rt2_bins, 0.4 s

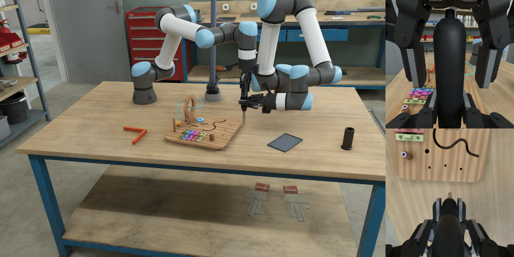R 441 225 235, 0 -2 -100, -98 17 0, 56. L 441 222 180, -18 -98 -8, -98 18 1, 30. Camera 1915 318 796, -87 -21 -46, -21 98 -5

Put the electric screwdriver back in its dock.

0 128 128 133 128 128 128 87 128 128 128 128 128 128 255
